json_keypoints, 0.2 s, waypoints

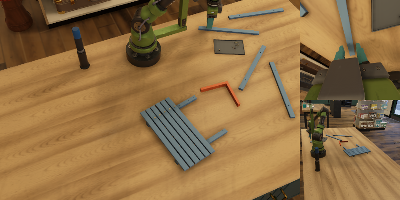R -33 378 45, 0 0 -100, 87 -50 -1, 38. Camera 1026 -385 1171, -53 22 -82, 38 92 -1
{"arm": {"points": [-32.5, 377.4, 164.6, -58.3, 392.3, 44.8, -7.8, 363.3, 44.5]}}

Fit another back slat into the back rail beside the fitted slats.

{"arm": {"points": [-22.0, 396.1, 157.9, -47.8, 411.0, 38.1, 2.6, 381.9, 37.7]}}
